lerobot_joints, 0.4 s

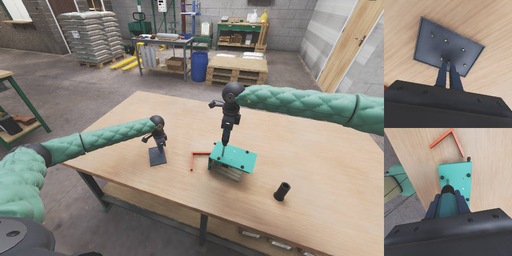R joints 89 24 -95 103 -92 85 -10, 721 53 273, 0 0 -100, 100 -2 0, 34. L joints 44 58 -60 98 65 -82 -10, 734 428 32, 0 0 -100, 72 69 0, 9. Torso joints 751. Base. Camera 146 31 761, 74 24 -63, 31 -95 0
{"right_j1.pos": 89.3, "right_j2.pos": 24.3, "right_j3.pos": -94.9, "right_j4.pos": 103.2, "right_j5.pos": -92.2, "right_j6.pos": 85.0, "right_j7.pos": -9.9, "right_grip.pos": 31, "left_j1.pos": 44.2, "left_j2.pos": 57.8, "left_j3.pos": -60.3, "left_j4.pos": 97.9, "left_j5.pos": 65.4, "left_j6.pos": -82.4, "left_j7.pos": -10.5, "left_grip.pos": 8, "t1.pos": 751.2, "forward.pos": 0.0, "left.pos": 0.0, "turn_left.pos": 0.0}

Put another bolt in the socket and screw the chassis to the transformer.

{"right_j1.pos": 89.0, "right_j2.pos": 24.6, "right_j3.pos": -94.8, "right_j4.pos": 103.4, "right_j5.pos": -92.4, "right_j6.pos": 84.4, "right_j7.pos": -10.1, "right_grip.pos": 0, "left_j1.pos": 43.5, "left_j2.pos": 57.3, "left_j3.pos": -60.6, "left_j4.pos": 96.8, "left_j5.pos": 64.8, "left_j6.pos": -81.4, "left_j7.pos": -10.9, "left_grip.pos": 17, "t1.pos": 751.1, "forward.pos": 0.0, "left.pos": 0.0, "turn_left.pos": 0.0}
